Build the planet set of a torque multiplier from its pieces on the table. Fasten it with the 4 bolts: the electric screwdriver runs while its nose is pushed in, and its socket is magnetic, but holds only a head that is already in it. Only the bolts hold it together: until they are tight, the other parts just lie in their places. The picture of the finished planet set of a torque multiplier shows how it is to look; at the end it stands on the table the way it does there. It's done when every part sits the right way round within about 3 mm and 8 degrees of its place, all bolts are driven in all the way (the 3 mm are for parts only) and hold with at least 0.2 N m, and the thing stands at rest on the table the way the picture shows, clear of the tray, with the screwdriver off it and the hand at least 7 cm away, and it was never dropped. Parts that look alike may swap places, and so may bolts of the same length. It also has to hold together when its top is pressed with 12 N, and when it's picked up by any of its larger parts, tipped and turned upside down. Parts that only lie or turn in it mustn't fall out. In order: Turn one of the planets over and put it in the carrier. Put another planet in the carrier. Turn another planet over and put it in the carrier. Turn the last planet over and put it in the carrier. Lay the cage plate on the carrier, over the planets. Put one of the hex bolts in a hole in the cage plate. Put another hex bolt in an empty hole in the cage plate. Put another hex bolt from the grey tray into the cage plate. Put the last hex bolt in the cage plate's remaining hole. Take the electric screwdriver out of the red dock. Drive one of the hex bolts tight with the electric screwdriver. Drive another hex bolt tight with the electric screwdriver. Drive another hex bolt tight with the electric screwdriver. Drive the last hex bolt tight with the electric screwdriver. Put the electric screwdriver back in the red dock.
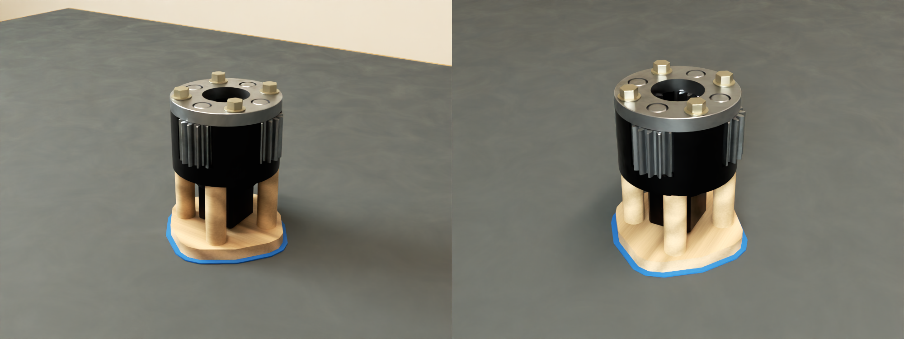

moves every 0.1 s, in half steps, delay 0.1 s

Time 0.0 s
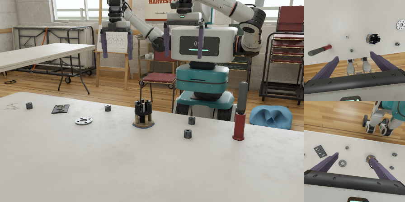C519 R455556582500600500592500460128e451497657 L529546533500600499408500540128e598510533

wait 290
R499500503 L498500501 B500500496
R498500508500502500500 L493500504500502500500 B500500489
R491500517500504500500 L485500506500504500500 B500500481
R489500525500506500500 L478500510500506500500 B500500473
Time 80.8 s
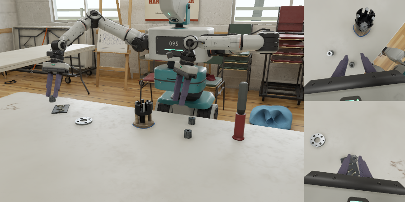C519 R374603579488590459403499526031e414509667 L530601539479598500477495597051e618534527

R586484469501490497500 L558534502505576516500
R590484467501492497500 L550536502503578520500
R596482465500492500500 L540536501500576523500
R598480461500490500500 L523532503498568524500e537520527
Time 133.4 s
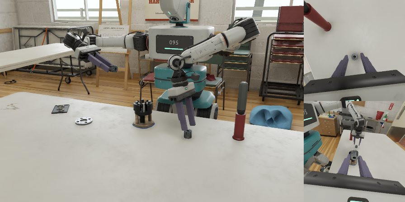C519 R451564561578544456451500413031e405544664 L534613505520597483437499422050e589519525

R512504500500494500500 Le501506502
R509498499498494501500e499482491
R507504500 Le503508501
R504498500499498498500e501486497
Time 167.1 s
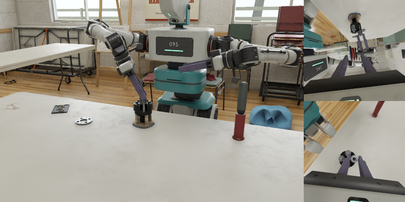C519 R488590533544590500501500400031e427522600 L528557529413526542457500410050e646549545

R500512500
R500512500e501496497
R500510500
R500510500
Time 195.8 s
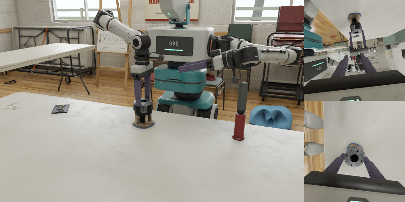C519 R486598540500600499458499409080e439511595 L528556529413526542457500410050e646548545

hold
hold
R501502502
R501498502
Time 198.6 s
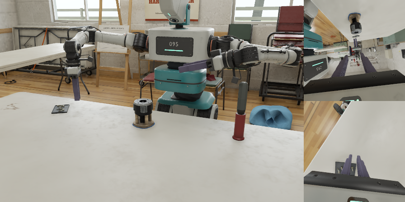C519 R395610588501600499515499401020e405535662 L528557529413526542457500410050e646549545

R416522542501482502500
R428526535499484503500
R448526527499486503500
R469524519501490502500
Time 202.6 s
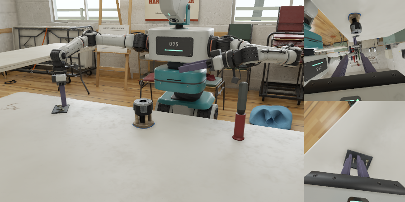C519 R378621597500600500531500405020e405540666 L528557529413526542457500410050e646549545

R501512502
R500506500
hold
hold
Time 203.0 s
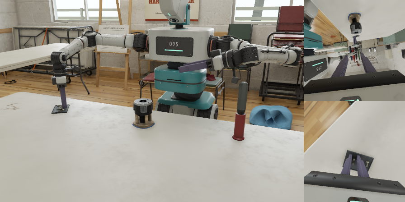C519 R378624597500600500531500405020e405540665 L528557529413526542457500410050e646549545

R500500500500500500480
hold
hold
hold
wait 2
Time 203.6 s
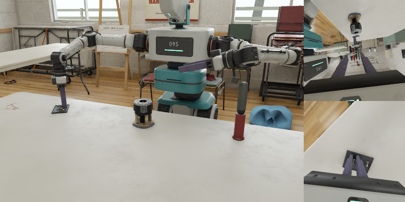C519 R378624597500600500531500405013e405540665 L528557529413526542457500410050e646549545

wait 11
R500490500501500497500
R503478498501500495500
R512466493504500488500
R525458487506500482500
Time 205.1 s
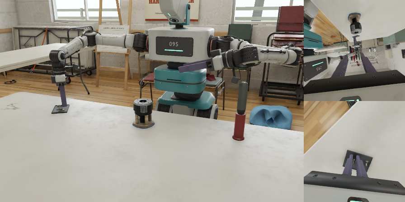C519 R378620597503600501531499405013e405540665 L527557529413526542457500410050e646549545

R546456479507500477500
R567460471508500474500
R581468464509500473500
R591474461509502473500
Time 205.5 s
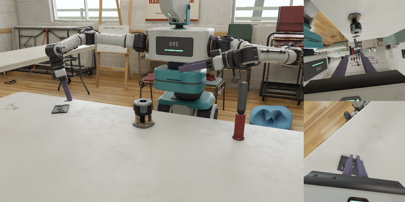C519 R390611591521598506531499405013e405537658 L528557529413526542457500410050e646549545

R593476460507502473500
R591474461507500473500e502488454
R591474461508500471500
R591474461508500471500
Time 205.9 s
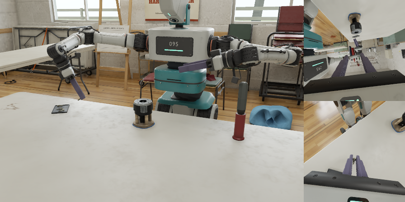C519 R413605582542590513530499405013e405534644 L528556529413526542457500410050e646548545

R593474460507502473500
R594476459508502474500
R591476461508500474500e510500452
R587478461508500474500
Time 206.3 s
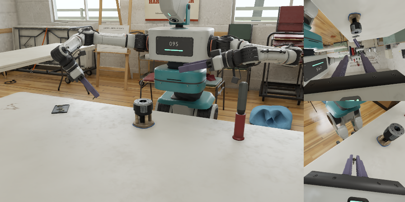C519 R431600574557580517530499404013e406535637 L528557529413526542457500410050e646548545

R586476464506502475500
R591474465507502473500
R592472463507502473500e514510454
R592474458507500473500
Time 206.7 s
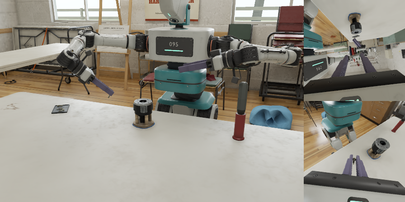C519 R451595566572566521529499404013e408536626 L527557529413526542457500410050e646549545

R592474458509500473500
R591474461509502473500e523518449
R591474461507502473500
R590474459507502473500
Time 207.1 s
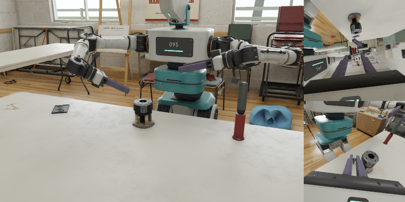C519 R471589557584549525529500404013e413539614 L527557529413526542457500410050e646549545

R585478460508502474500
R577486465508502474500e531530455
R560500475508500474500 Le501496502
R540512485505500478500
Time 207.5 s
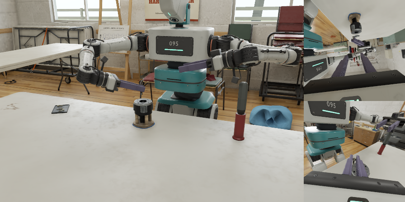C519 R491585548592527528529500404013e421548602 L528556529413526541457500410050e646548545

R520518490504502484500
R505512497504502491500
R500510500
hold
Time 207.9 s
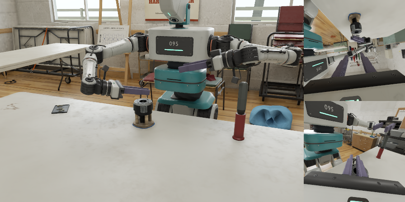C519 R493588547594519527528500404013e423554600 L527557529413526542457500410050e646549545

hold
hold
R500500500
R500500500499500498500
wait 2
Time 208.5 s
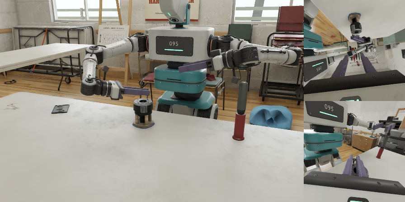C519 R493588547594518527528500404013e424554600 L528557529413526542457500410050e646549545

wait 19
R502502499498500501500
R502506499
R502506499
R500508500
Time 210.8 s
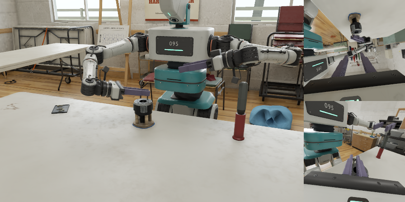C519 R494589547594519527528499404013e424554600 L528557529413526542457500410050e646549545

R500510500
R500512500
R500510500e501498497
R500508500 Le500500500
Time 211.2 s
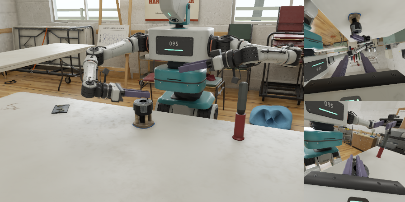C519 R494592547594519527528499404013e424555600 L528557529413526542457500410050e646549545

R500508500
R500508500
R500508500
hold
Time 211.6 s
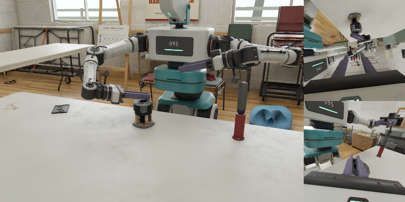C519 R494593547594519527528499404013e425555599 L527557529413526542457500410050e646549545

hold
R500500500
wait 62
R500500500499500498514
R500500500499500498510
hold
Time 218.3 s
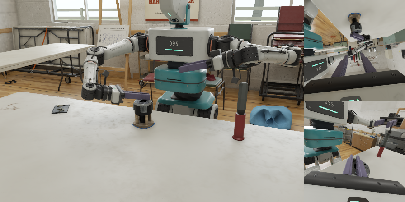C519 R494593547594518527528498404013e425556599 L528557529413526542457500410050e646549545

hold
hold
hold
hold
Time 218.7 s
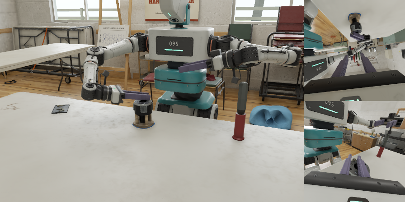C519 R494593547594518527528498404023e425556599 L528557529413526542457500410050e646549545

R497496499501500502500
R492488498
R479478501507502508500
R465470505517506516500
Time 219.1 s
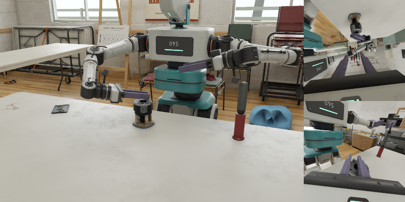C519 R491591547594520527527502404023e424553600 L528557529413526542457500410050e646549545

R449466512523508523500
R436468522532510530500
R424476530538514535500
R413482534540518539500
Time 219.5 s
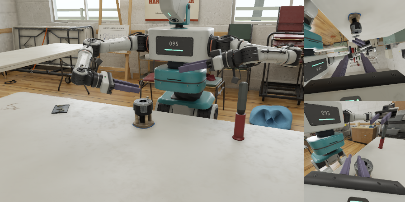C519 R480585550591532526518525405023e419545604 L528557529413526542457500410050e646549545

R408490537540522539500e478444544
R410500536540524539500
R412512540540526539500
R410524541537528538500
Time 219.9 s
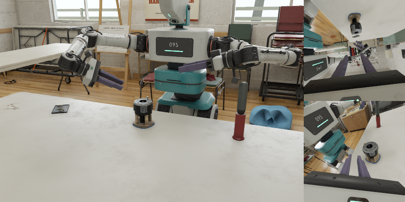C519 R458584560582553522485557419023e413532617 L528556529413526542457500410050e646550545

R409532543536530539500
R409532543535532538500
R412530540532534537500
R416528535529534536500e487492541
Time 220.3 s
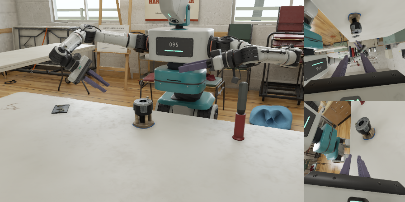C519 R440590568571567520454566440023e411529624 L528557529413526542457500410050e646550545

R416526535526536536500
R413530539526540536500e488504545
R410530541524544535500
R409528539522544536500
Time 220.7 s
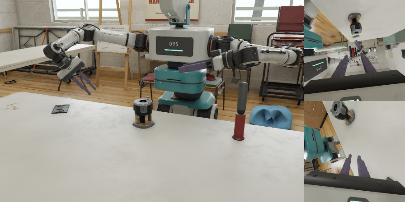C519 R421596576557581516424559472023e408528634 L528557529413526542457500410050e646549545

R411528538521546534500e490510541
R411532535518548533500
R408534537515550533500
R409530539513550532500e494518544
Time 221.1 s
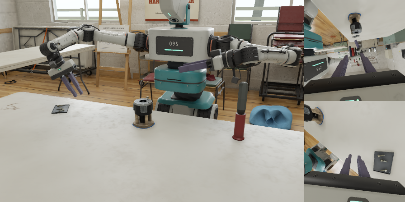C519 R399604586537592510408536516023e405530646 L527557529413526542457500410050e646549545

R409528539510552531500
R408530537507552531500
R413528534506550529500e498520539
R423526531503550528500 Le500500500
